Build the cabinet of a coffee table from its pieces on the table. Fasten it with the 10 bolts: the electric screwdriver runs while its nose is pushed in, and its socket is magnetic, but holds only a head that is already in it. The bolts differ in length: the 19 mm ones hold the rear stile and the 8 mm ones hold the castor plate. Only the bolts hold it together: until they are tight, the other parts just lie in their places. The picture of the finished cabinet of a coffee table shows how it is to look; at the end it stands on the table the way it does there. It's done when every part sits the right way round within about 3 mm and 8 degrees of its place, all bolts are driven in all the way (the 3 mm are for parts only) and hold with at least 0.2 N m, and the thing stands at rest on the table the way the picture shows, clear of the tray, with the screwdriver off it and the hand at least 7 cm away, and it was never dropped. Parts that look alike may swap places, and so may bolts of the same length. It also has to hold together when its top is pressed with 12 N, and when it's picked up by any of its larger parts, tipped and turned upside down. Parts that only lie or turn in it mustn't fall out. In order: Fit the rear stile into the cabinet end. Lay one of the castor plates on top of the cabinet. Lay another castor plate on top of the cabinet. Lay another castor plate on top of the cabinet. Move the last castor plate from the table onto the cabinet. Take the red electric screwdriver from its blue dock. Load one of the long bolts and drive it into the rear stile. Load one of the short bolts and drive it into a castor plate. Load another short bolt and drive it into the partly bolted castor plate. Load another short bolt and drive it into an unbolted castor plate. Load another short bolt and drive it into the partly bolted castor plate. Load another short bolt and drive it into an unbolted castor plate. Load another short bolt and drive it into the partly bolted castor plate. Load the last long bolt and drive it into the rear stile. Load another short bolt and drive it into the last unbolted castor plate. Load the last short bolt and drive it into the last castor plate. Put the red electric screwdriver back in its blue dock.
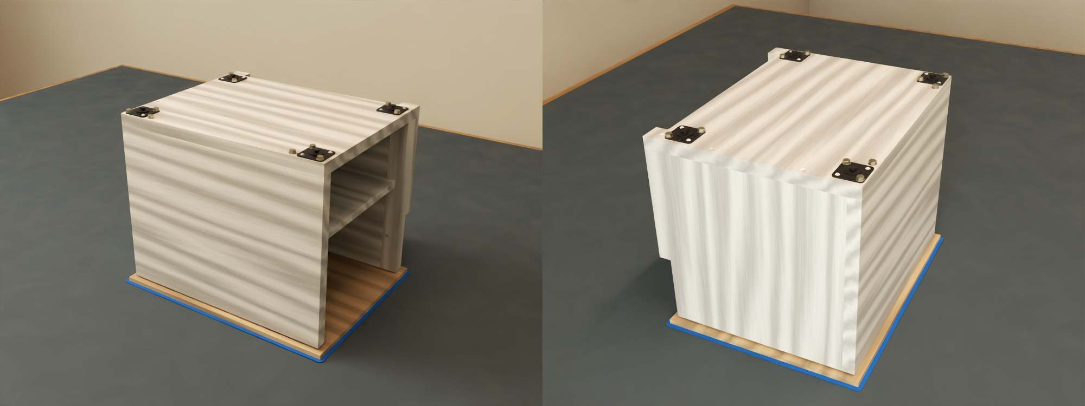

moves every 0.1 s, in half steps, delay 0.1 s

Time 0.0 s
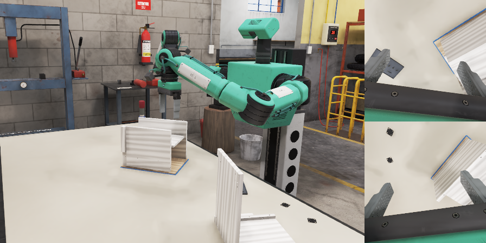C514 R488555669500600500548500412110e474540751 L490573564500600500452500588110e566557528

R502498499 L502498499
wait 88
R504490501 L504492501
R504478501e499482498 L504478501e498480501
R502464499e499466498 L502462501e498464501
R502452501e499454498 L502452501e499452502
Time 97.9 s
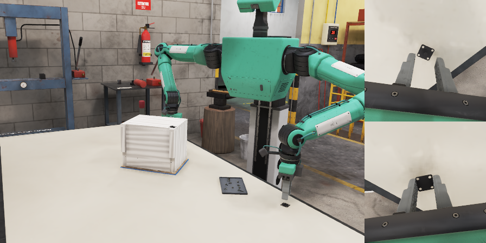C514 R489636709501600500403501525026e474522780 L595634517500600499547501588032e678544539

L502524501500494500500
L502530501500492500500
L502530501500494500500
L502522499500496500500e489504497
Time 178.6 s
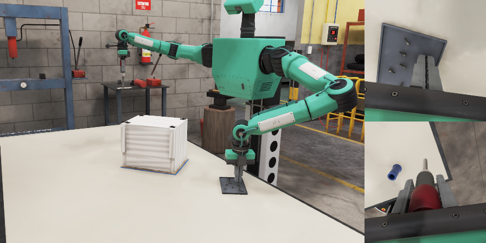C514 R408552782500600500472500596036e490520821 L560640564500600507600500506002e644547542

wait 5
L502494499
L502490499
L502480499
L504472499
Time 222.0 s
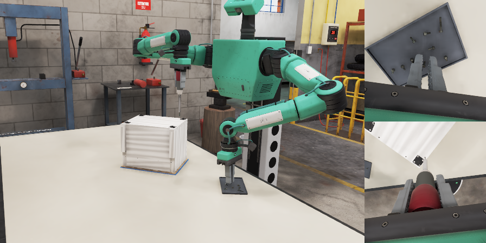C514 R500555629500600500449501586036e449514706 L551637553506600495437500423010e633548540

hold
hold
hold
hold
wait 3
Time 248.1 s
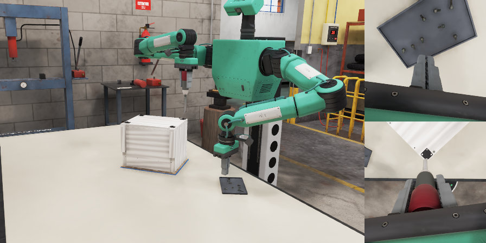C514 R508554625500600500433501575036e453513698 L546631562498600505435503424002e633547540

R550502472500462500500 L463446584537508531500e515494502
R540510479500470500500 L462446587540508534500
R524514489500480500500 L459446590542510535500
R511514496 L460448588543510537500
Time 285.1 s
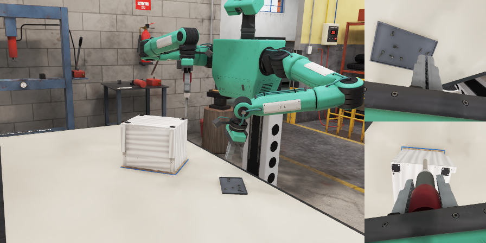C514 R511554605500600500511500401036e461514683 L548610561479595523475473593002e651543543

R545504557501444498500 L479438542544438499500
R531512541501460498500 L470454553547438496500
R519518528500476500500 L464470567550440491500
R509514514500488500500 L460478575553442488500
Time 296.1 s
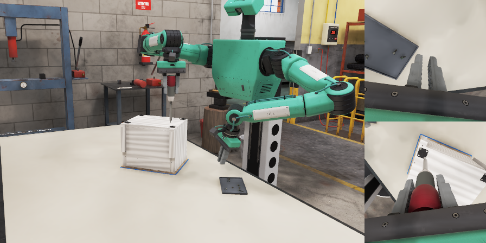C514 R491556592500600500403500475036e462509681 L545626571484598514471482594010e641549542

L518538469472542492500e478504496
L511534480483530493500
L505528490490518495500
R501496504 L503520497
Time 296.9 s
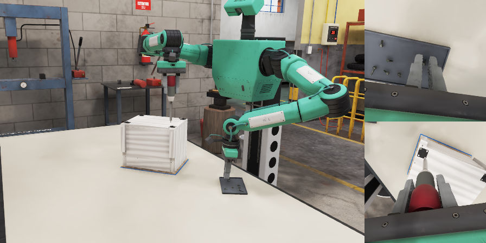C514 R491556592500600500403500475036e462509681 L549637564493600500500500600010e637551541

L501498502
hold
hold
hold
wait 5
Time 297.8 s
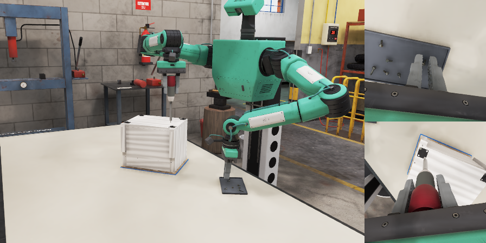C514 R491556592500600500403500475036e462509681 L549637564493600500500500600010e637551541

hold
hold
hold
hold
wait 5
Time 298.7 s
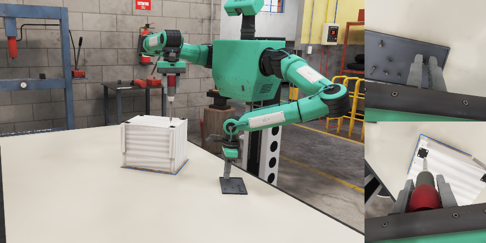C514 R491556592500600500403500475036e462509681 L549637564493600500500500600010e637551541

hold
hold
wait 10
R501498504
R501506504
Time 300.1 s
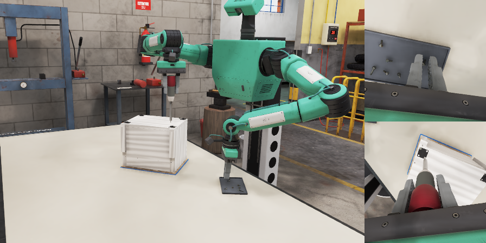C514 R491556592500600500403500475036e462509681 L549637564493600500500500600010e637551541

R501512502
R501512502
R503510503
R503508503
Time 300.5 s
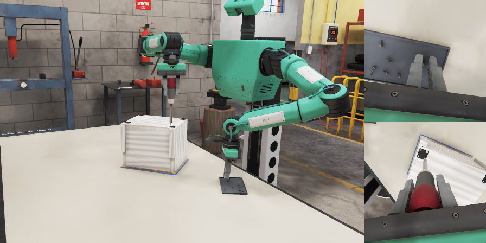C514 R491559592500600500403500475036e462511681 L548637564493600500500500600010e637551541

R501506504
hold
hold
hold
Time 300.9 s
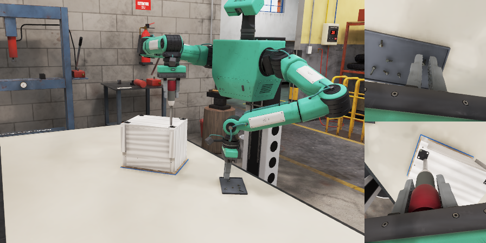C514 R491561592500600500403500475036e462512681 L549637564493600500500500600010e637551541

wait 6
R501500504
R501502504
hold
R501500504
hold
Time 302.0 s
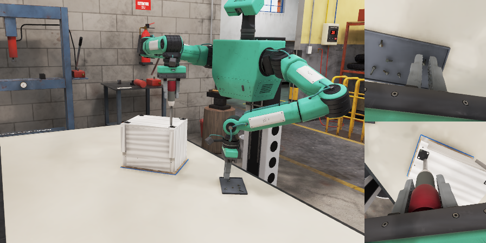C514 R491561592500600499403500475036e462512681 L549637564493600500500500600010e637551541

hold
hold
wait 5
R501504504
R501506504
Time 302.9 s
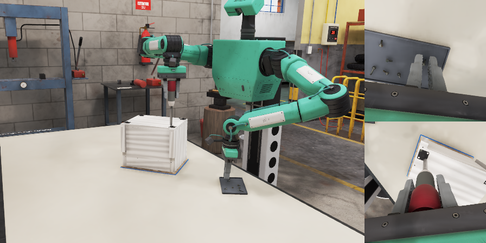C514 R491561592500600499403500475036e462512681 L549637564493600500500500600010e637551541

hold
R499504504
hold
hold
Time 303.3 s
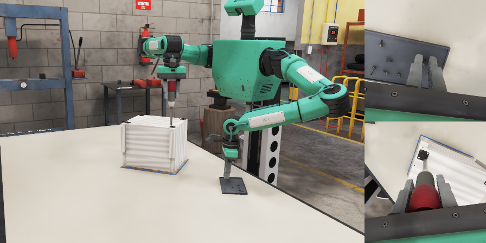C514 R491562592500600499403500475036e462512681 L549637564493600500500500600010e637551541

hold
R501506504 L499502502498502501500
L499508504
L499512504500502500500
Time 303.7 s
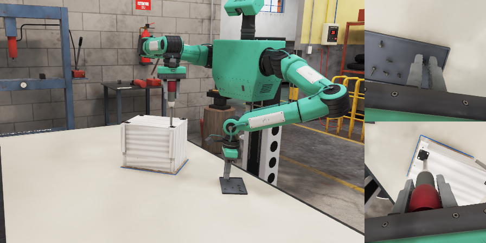C514 R491562592500600499403500475036e462512681 L548638564493600499501501600010e637551541

L501512502
L501510502
R501506504 L501506502
hold
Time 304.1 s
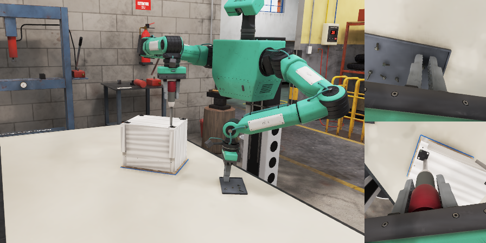C514 R491562592500600499403500475036e462512681 L548641565493600499501501600010e636553542

hold
L501498502500500500497
R499506504
hold
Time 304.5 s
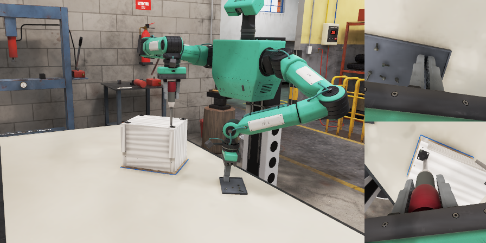C514 R491562592500600499403500475036e462512681 L548641565493600500501501600004e636553542

hold
hold
R501506504
hold
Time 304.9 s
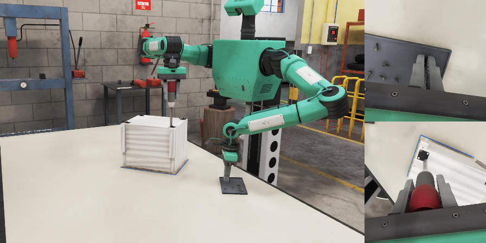C514 R491562592500600499403500475036e462512681 L548641564493600500501501600004e636553542

L501498504
L503498503
L505498503
hold
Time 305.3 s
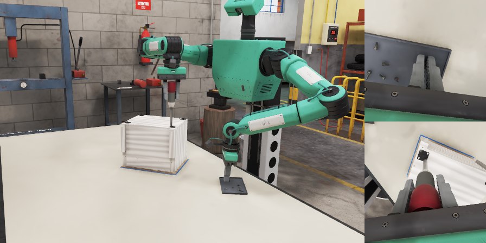C514 R491563592500600499403500475036e462512681 L549641565493600499501501600004e637553542

R501506504 L503500503
hold
hold
L501500502500500500495
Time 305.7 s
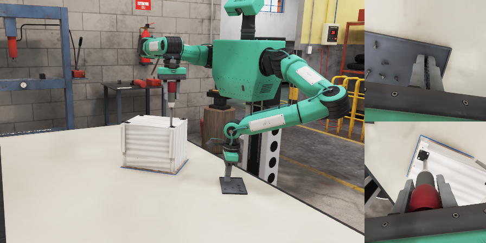C514 R491563592500600499403500475036e462513681 L549641565493600499501501600004e637553542

hold
R499506504
hold
hold
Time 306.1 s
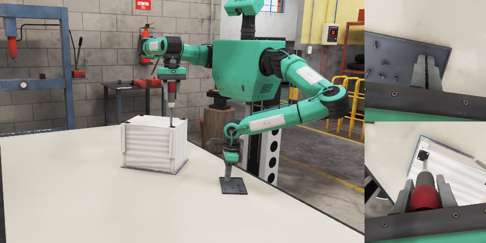C514 R491563592500600499403500475036e462513681 L549641565493600500501501600002e637553542

R501506504
hold
L501494502
L501486502
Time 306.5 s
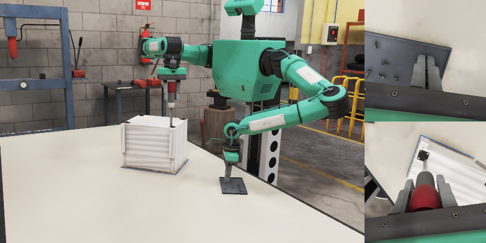C514 R491563592500600499403500474036e462513681 L550641565493600500501500600002e637553542

L499476502
L499470502
L499472502
L501482502
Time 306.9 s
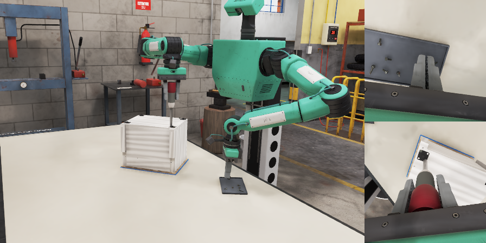C514 R491563592500600499403500475036e462513681 L549636565493600500501501600002e638551542

L501490502
hold
hold
hold
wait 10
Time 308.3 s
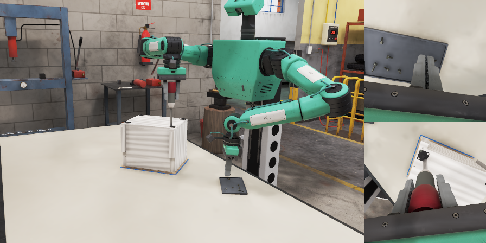C514 R491563592500600499403500475036e462513681 L549635565493600500501500600002e638551541

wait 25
L501496502
R499502504 L499488502502496501500
R499496504 L499476504507488502500
R501488504 L497456505513480502500
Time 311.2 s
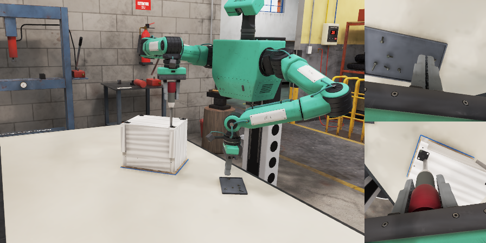C514 R491563592500600499403500475036e462513681 L549633565492600501499499600002e639550542

R504478505502498499500 L498438507521472502500
R512466511500490500500 L496420507528462502500
R520460519500480500500 L497408511534456500500
R533466532500466500500 L495410518537452497500e519470500
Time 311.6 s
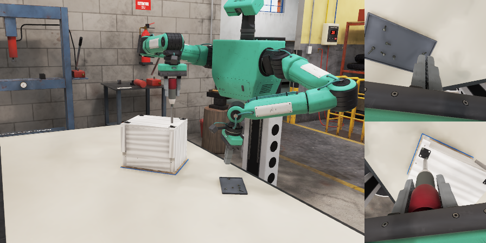C514 R493557593500600500405500468036e462510682 L548617566488598518472479594002e645544542

R546472542500452500500 L489418524540450494500
R558482553500436500500 L480434536543448491500
R567490561502426499500 L472448551546448488500
R570492564501424498500 L462462566549448483500
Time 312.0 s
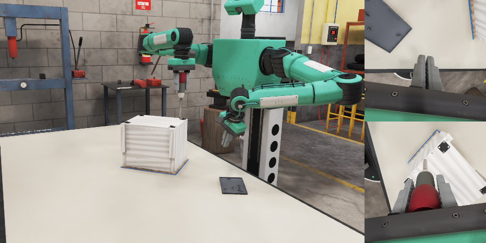C514 R505554604500600500429500430036e460508685 L544602573482589542438456565002e646541542

R567496561501430498500 L455476579552450478500
R555504550499440498500 L451484586553452475500e459526496
R541510538500454500500 L451488586552454472500
R527514525500472500500 L452492588553456467500
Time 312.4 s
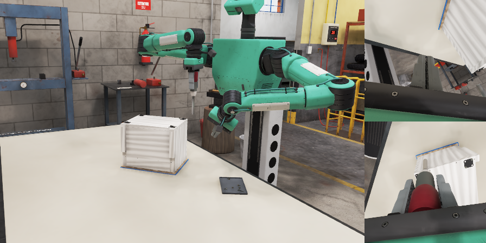C514 R517555614501600500466500406036e458510687 L534598590477571566413454519002e638547541

R515516516502484499500 L456498589554460465500
R507512508 L459494586554464465500
R501508504 L463488578552470463500e460538506
L467484564544476468500
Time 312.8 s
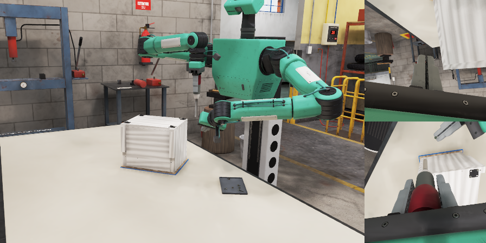C514 R518558616501600501473501404036e458512686 L525597608473548584404479481002e629555542

L474482552535482472500
R501496502 L483484534524488482500
L490488522514494490500
L495494512507498496500
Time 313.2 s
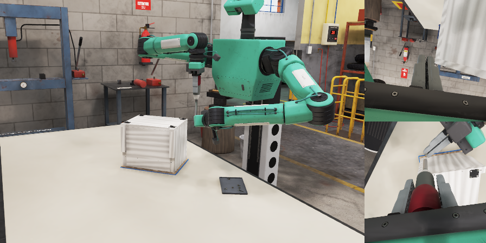C514 R518558616501600501473501404036e458512686 L520594615470535589405499469002e625559543

hold
hold
hold
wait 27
R505500503
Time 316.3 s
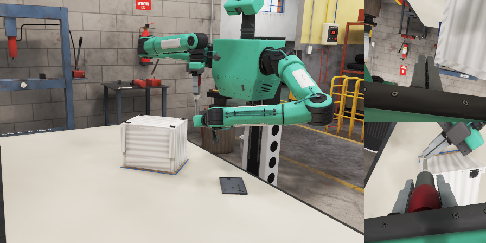C514 R518558616501600501473501404036e458512686 L520594616470534589405499469002e625560543

R509506501
R508510500
R504510501 L501496502
R501508502
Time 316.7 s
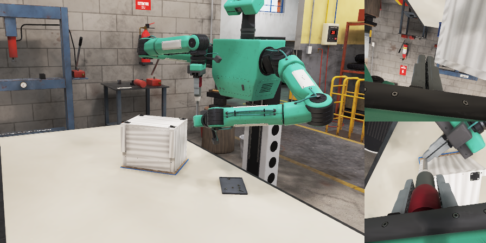C514 R520560615501600501473501404036e459513685 L520594616470534589405499469002e625560543

R499504504
R501502504498516501500
R501502504498540501500
R501500504500556500500
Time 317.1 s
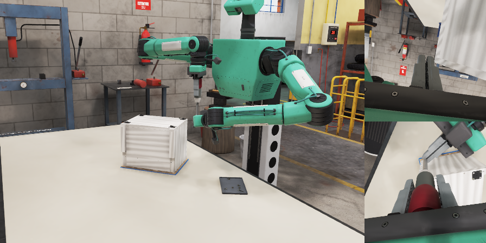C514 R520561615501600501465501406036e459514686 L520594616470534589405499469002e625560543

R501500504500562500500
R501500504501564502500
R501500504501564502500
R499498504500566500500
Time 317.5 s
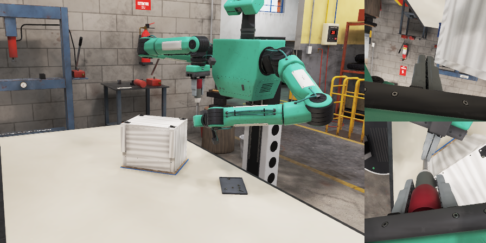C514 R520562615501600500423501436036e459512686 L520594616470534589405499469001e625560543

R499498504500566500500
R499498504501566502500e502486501
R501498502501566502500
R501496502501564502500
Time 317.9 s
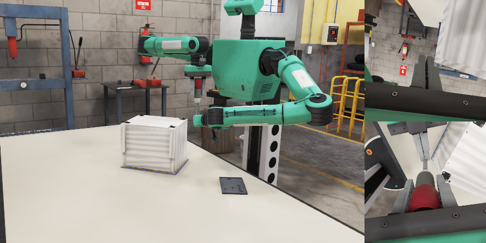C514 R519562616501600500402501481036e459509686 L520594616470534589405499469002e625560543

R501496504501562502500
R499498504501538502500
R499500504500502500500
R499500502500486500500
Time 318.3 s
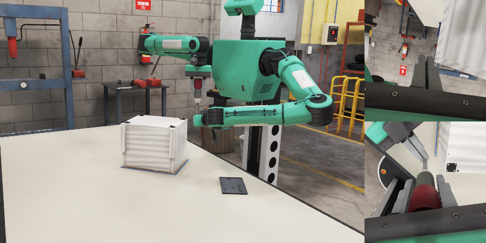C514 R519562616501600500400501507036e459508686 L520594616470534589405499469002e625560543

R501498502
R501496502
hold
hold
hold
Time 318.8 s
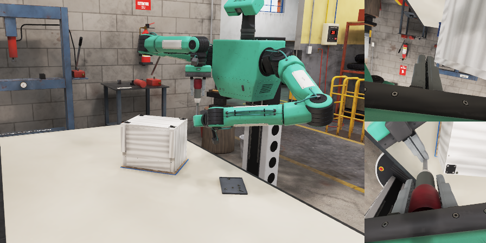C514 R519562615501600501400501503036e459509686 L520594616470534589405499469002e625560543

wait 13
L501498504500500500514
L501498504500500500508
hold
hold
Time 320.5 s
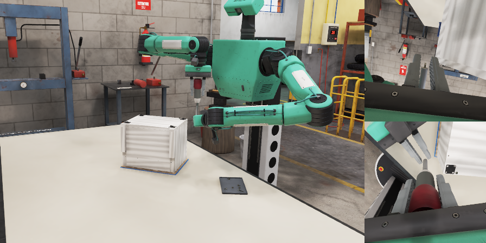C514 R519562615500600501400500503036e459508686 L520594616470534589405499469010e625560543

R501494504 L502498499
R501486504 L504498493
R497478509 L507500483495502504500
R488472516 L511502476491506511500e510488499
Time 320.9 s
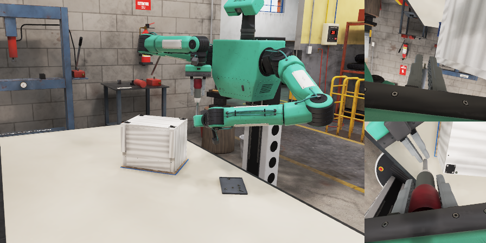C514 R519560616500600500400500503036e459507687 L520594614470534589405499469010e626560543

R477470526 L515506468484512522500
R467468537 L519514461475518533500
R463476543 L521522458467524543500
R461488543 L523524458460532554500
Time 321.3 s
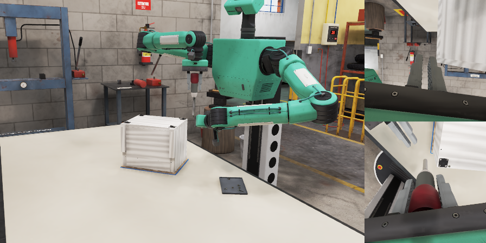C514 R515555620500600500400500503036e456505692 L523596607472540587404482478010e629558543

R467500537 L525528459455540558500
R477506526 L526530456453546558500e511488496
R488508514498500501500 L526532456453550558500
R495508506 L524532457454552556500
